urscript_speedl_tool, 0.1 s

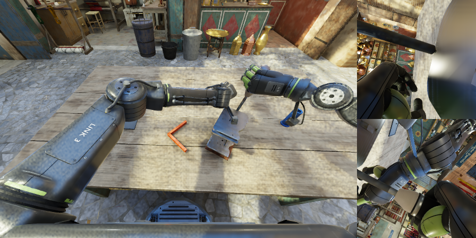R 257 265 425, -10 19 98, -99 1 -10, 0, tips 15 42 123, 21 49 125, 4 45 122, -12 47 122, -28 49 109. L 212 425 492, -14 79 60, -86 21 -47, 5, tips 18 -33 107, 18 -61 108, 7 -44 74, -10 -40 66, -21 -39 59. Base. Head 0 50. Camera 569, 0 77 64, 100 0 0

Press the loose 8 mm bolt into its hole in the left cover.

speedl(in_tool([-0.001, 0.006, 0.016, -0.01, 0.09, 0.02]), a=5) # right
rq_move(255) # right
set_thumb([0.000, 0.000, 0.000]) # right
set_index([0.000, 0.000, 0.000]) # right
set_middle([0.000, 0.000, 0.000]) # right
set_ring([0.000, 0.000, 0.000]) # right
set_little([0.000, 0.000, 0.000]) # right
speedl(in_tool([-0.002, 0.000, 0.005, 0.00, 0.00, 0.00]), a=5) # left
rq_move(243) # left
set_thumb([0.000, 0.000, 0.000]) # left
set_index([0.000, 0.000, 0.000]) # left
set_middle([0.000, 0.000, 0.000]) # left
set_ring([0.000, 0.000, 0.000]) # left
set_little([0.000, 0.000, 0.000]) # left
set_base([0.000, 0.000, 0.00])
set_head([0.00, 0.00])
